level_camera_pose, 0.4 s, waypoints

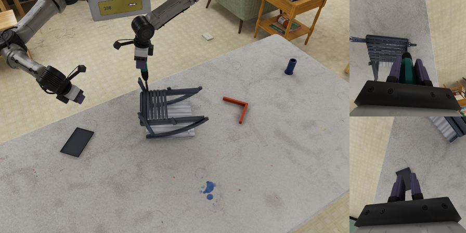R -413 806 773, 20 92 34, 86 0 -51, 16. L -163 761 935, -16 99 1, 0 -1 100, 30. Base. Camera 1064, -2 77 64, 100 2 0
R397701443520592534586500449016 L459690484484599501500499600030 B500500500

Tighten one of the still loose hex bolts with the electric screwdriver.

L460690484484599501500499600000
